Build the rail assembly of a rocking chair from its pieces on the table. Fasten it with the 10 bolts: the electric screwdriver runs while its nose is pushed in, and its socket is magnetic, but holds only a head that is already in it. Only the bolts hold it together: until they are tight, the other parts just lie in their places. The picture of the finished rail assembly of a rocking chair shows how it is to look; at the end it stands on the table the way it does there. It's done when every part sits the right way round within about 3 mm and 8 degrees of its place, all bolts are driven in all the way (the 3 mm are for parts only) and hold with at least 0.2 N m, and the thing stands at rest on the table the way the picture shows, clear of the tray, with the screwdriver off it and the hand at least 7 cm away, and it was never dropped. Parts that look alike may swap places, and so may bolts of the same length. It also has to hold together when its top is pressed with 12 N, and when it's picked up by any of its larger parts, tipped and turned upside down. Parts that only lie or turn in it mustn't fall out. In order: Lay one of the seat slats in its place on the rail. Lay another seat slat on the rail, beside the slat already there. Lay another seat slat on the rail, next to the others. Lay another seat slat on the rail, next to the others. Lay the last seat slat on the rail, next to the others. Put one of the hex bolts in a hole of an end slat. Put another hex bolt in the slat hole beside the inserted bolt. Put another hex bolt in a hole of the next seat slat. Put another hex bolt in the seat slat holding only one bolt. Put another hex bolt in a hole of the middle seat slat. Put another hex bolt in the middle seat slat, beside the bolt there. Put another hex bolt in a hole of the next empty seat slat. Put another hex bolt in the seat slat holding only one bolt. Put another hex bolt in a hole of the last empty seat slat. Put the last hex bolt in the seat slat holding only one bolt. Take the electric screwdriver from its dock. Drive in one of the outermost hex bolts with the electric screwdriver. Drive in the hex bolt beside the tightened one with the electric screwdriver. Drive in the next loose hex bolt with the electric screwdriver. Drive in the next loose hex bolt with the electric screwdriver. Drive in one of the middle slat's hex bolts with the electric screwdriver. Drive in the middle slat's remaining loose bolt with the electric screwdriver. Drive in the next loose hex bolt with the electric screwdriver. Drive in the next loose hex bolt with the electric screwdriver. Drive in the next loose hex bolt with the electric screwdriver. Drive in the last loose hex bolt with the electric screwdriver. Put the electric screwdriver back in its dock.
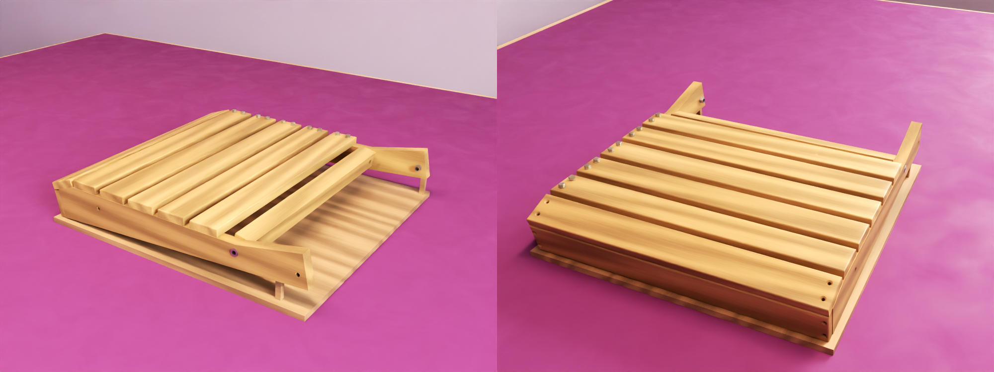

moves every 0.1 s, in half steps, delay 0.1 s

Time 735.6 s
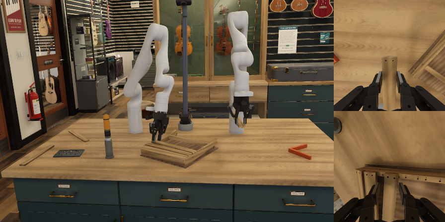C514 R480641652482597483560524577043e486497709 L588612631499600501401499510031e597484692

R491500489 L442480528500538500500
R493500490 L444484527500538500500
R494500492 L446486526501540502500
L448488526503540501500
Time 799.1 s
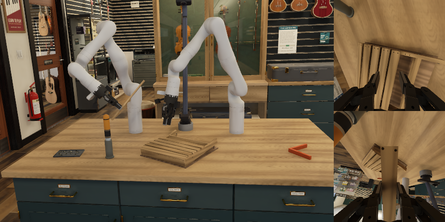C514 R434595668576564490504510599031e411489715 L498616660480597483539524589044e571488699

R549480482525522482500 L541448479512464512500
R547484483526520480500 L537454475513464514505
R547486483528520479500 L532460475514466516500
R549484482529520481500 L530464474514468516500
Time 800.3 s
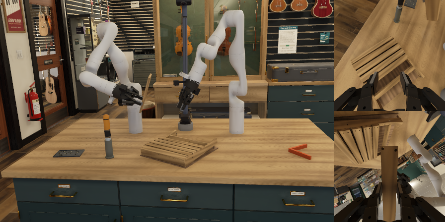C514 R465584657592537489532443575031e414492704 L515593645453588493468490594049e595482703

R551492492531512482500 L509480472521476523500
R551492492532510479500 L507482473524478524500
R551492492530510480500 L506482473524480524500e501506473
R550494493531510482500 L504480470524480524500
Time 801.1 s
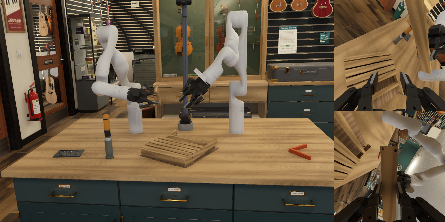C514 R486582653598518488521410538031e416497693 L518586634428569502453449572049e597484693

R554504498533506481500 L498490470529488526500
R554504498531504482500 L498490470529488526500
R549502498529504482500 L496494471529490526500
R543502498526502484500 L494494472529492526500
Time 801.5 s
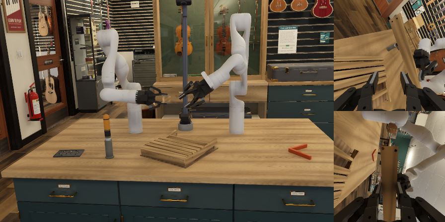C514 R498582652599506488507401512031e418504682 L517583627415552507459426553049e599490677

R530502500519502489500 L492498473529492526500
R519502498512502492500 L490500472530492528500
L491504469530494528500
L491506471529496526500
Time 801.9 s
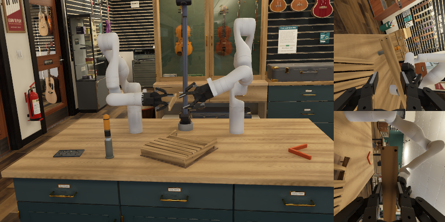C514 R504583651599500487500400499031e419507678 L515582622407536511470411536049e601496666

L490506472529498526500
L490506472530500528500
L490510472529500526500
L489510476526500523500
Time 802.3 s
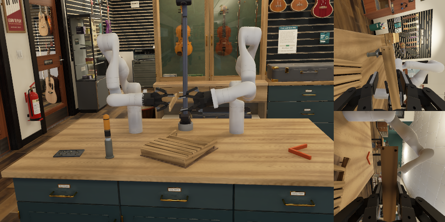C514 R504583651599500486500400499031e419507678 L513583616402515514487402515049e604508650

L491506484516500517500
L495506489509500511500
hold
hold
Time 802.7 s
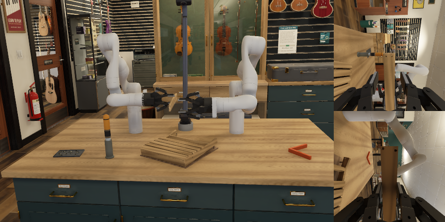C514 R504583651599500486500400499031e419507678 L512584612401501515500400502049e606518641

hold
hold
hold
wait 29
L495500502502500499495
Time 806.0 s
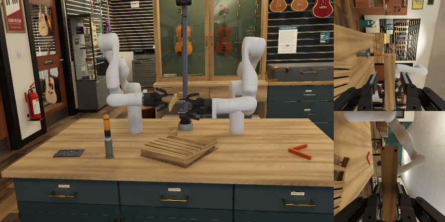C514 R504583651599500487500400499031e419507678 L512585612401500515500400501049e606519640

L483498506
L474498510
L469498509
L474498505
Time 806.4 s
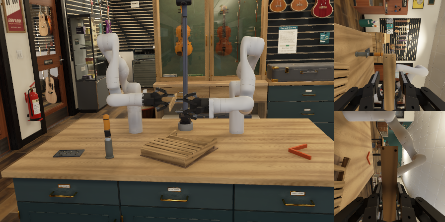C514 R504583651599500487500400499031e419507678 L508585613401500515500400500044e604518640

L479498503
L485500500
L489500500
hold
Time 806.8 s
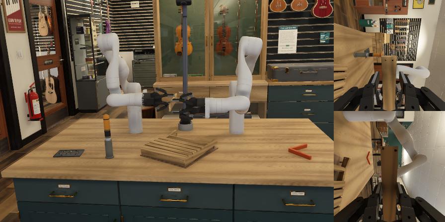C514 R504583651599500487500400499031e419507678 L503584614401500516500400500044e601518640

hold
L500500500500500500478
hold
hold
hold
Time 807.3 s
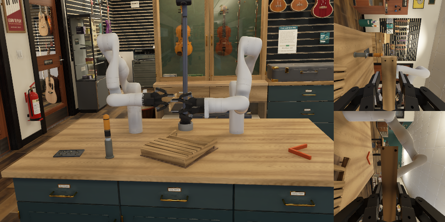C514 R504583651599500486500400499031e419507678 L503584614401500515500400500031e601518640

hold
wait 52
R500500500500500500516
hold
hold
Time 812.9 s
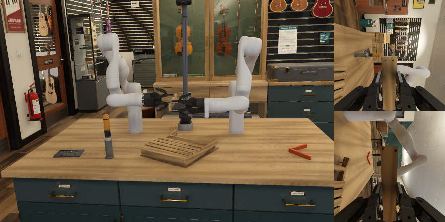C514 R504583651599500486500400499031e419507678 L503584614401500515500400500031e601518640

hold
hold
hold
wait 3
R487500501
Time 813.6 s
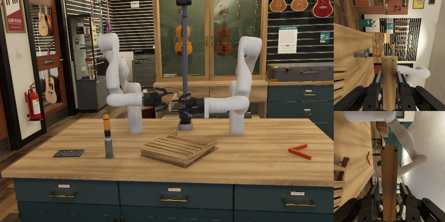C514 R504583651599500486500400499047e419507678 L503584614401500515500400500031e601518640

R471500504 L502498499
R444498507502500504500 L513498499e499498503
R423496515501498508495 L524496500497500499500
R405490518503500516500 L518482507486502493500
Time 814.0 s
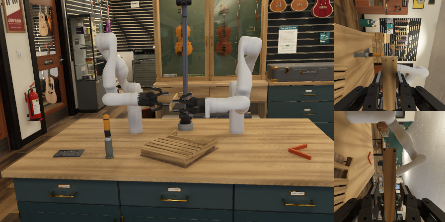C514 R496583653599502486501400499047e416506680 L505584613401500515500400501031e601518641

R398486522502498525490 L506466517475502487500
R393488521503498531500 L492454526468504483500
R391498520504498533484 L486456528468504482500
R393508520505498535500 L484462529467506480500
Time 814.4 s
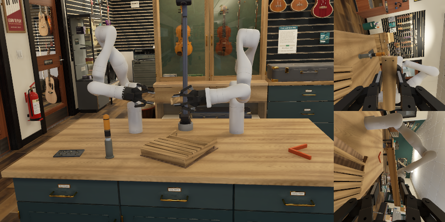C514 R474581657597520487520402496041e413496696 L506577617402512516491402519031e601508650

R391514516505500535491 L484468529465506481500
R393518511505500535500 L487478525465506481500
R393524506506498537500 L486486528468508482500
R394528503507498536500 L489490529468510482500
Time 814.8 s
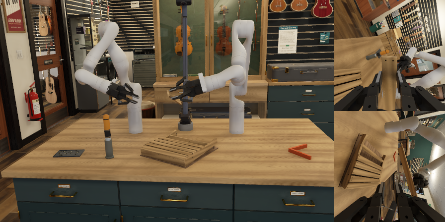C514 R452584660589543487543410493022e415490707 L503571623406529515480412543031e598497665

R393532502505498535492 L490494531467512480500
R395534496505500535500 L491500528467514480500
R396536494505500535500 L491506528469514481500
R397536489506498537500 L493510527469514481500
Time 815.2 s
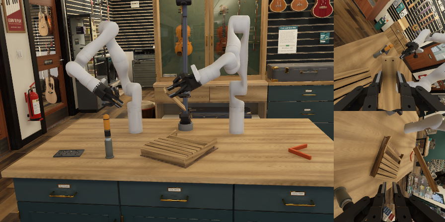C514 R428592660574567490566426490014e415490708 L501571629413547515474431567031e595490678

R396538487506498537500 L491512528469516481500
R397540485505500535500 L493516529471518480500
R396542483505500535500 L496518530471520480500
R400542477505500535500 L496518530471520480500
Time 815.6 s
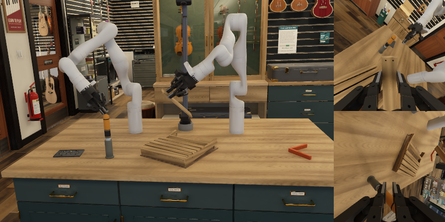C514 R406601658555583493582444487014e413492704 L500575635422561513476451583031e593487686

R402544472505500535500 L496520530473520479500
R405550468505500535500 L499522531473522479500
R408552467504500533500 L500524530474522481500
R410556466504500533500e489526461 L500526530476524480500
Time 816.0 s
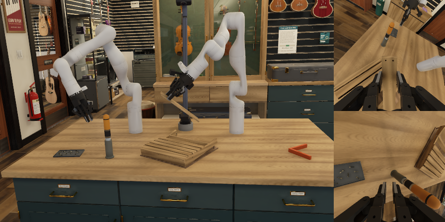C514 R388610653537593496592463486014e412495699 L499578641432572512483469594031e592485690

R412560460505500531500 L500526530478524479500
R414564460505500531500 L500526529478526479500
R417566462502500530500 L500530530479526479500
R423564464501500528500 L500534530479528479500
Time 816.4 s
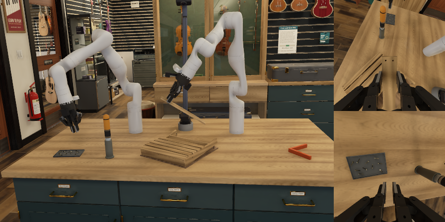C514 R367624644515599499598486485014e409503687 L499585647447584510500488599031e588485694

R433558467502500525500 L502538530482528480500
R452544476502500519500 L504540529482528480500
R469528485501498513500 L505542531484528479500
R486512493 L504548533484530479500
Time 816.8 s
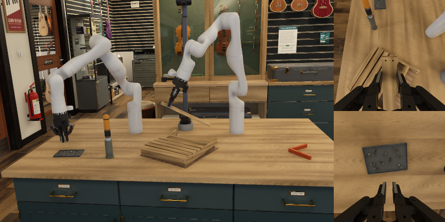C514 R357633640503600501599498485014e408509680 L500592652460591508517499598031e585485694

R498506496499500503500 L508556532486530478500
L509564531488530477500
L509568531488530479500
L510578533490532478500
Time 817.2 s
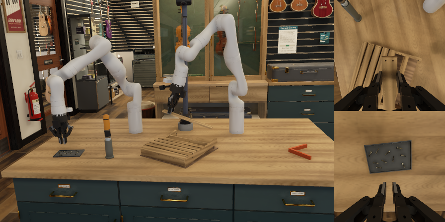C514 R356634639501600501599499485014e408510678 L501604659476597506539504592031e578487694

L510584533490532478500e438522495
L509588531493530479500
L510588528494528481500
L506574519493520485500
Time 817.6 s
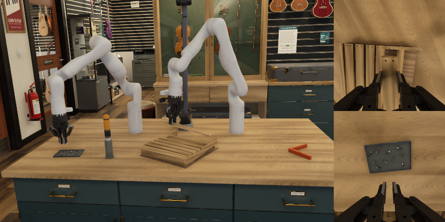C514 R356634639501600501599499485014e408510679 L504624666494600503561501579031e563494690

L503554512496512491500
L502536504
L503528503
L501514502
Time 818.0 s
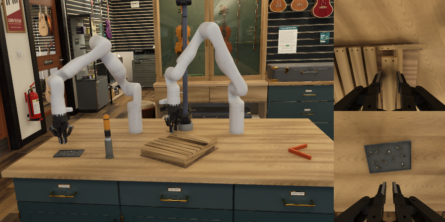C514 R356634639501600501599499485014e408510679 L504633667498600502566500576031e557497689

hold
hold
hold
hold
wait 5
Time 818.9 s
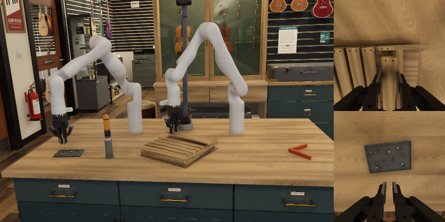C514 R356634639501600501599499485014e408510679 L504634667498600502565500576031e556498688

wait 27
L498502501
L494506505
L489508509
L486510513
L485510511
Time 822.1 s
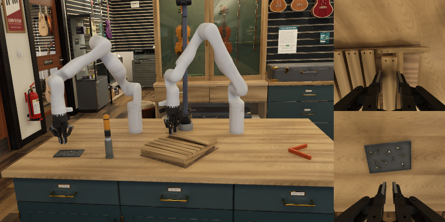C514 R356634639501600501599499485014e408510679 L502635669498600502565500576031e554499689

L487512510
L492510506
L497512503
L500512500
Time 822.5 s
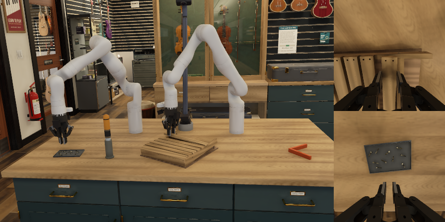C514 R356634639501600501599499485014e408510679 L500638670498600502565500576031e552500689

L500512500
L499510498
L500508500
L500506500
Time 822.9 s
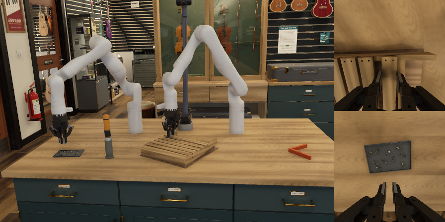C514 R356634639501600501599499485014e408510679 L500640670499600501565500576031e550501688

hold
hold
hold
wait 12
L500500500501500502500
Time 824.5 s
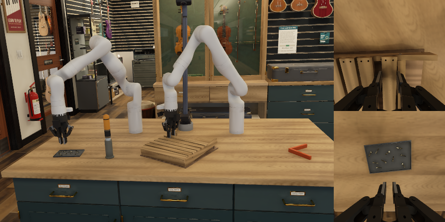C514 R356634639501600501599499485014e408510679 L500640670498600502565500576031e550501688

hold
hold
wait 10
L499502503
hold
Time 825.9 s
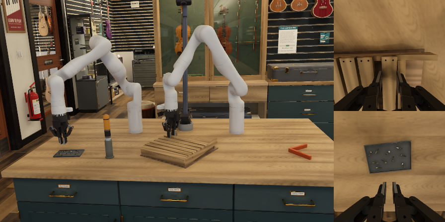C514 R356634639501600501599499485014e408510679 L500640670498600502565500576031e550501688

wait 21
L500500500
hold
hold
hold
hold
L501500502
hold
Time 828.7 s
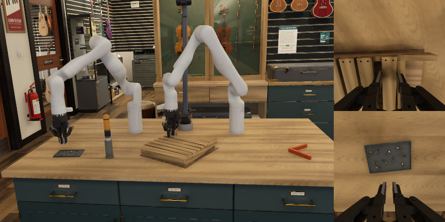C514 R356634639501600501599499485014e408510679 L500640671498600501565500576031e550501688

hold
hold
hold
L500502500
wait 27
L500500500500500500514
L500500500500500500508
hold
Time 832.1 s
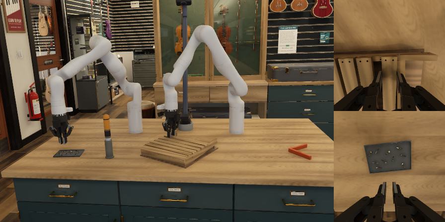C514 R356634639501600501599499485014e408510679 L500640671498600501565500576031e550501688

hold
hold
hold
hold
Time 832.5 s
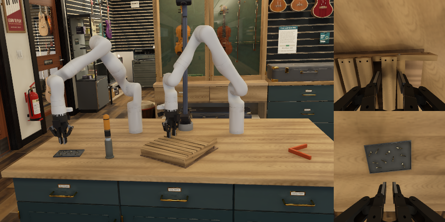C514 R356634639501600501599499485014e408510679 L500640671498600501565500576039e550501688

L499498503497498503500
L498498505494498507500
L495496509487496510500
L493496510482494514500
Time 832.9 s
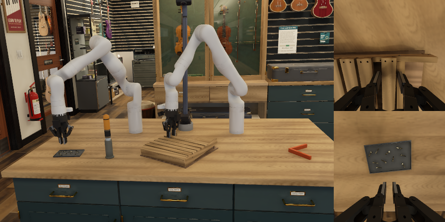C514 R356634639501600501599499485014e408510679 L500640671494600497564506577039e551499692

L490494513481494515500
L493496510481494515500
L493494508486496513500
L495496504493498508500
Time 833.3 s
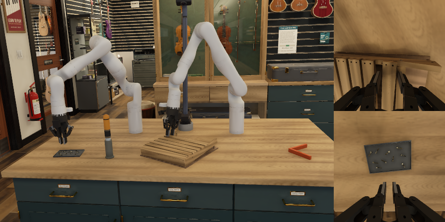C514 R356634639501600501599499485014e408510678 L499639674485598485560521577039e552496701

L492496497495500502500
L490500493
L489500490
L491502491
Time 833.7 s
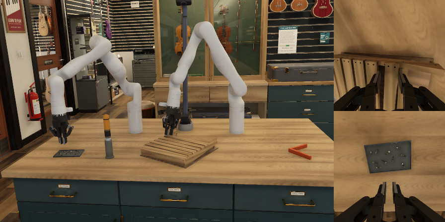C514 R356634639501600501599499485014e408510678 L496639672483597482559525577039e551496704

L494504492
L494502492
L495502494
hold
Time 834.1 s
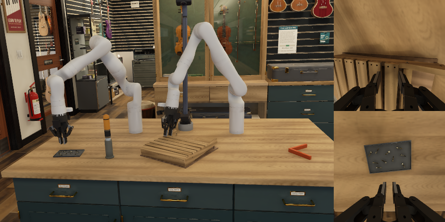C514 R356634639501600501599499485014e408510679 L495639671483597483559524577039e550497703

L499502498
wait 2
L502496499
L503488501
L502480504
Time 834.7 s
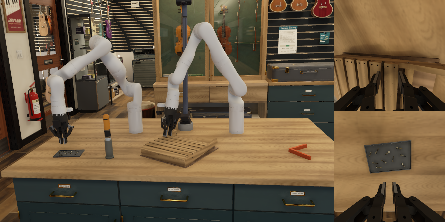C514 R356634639501600501599499485014e408510679 L495639671483597482559524577039e550497703

L500474504
L499462503
L500438500
L502416499
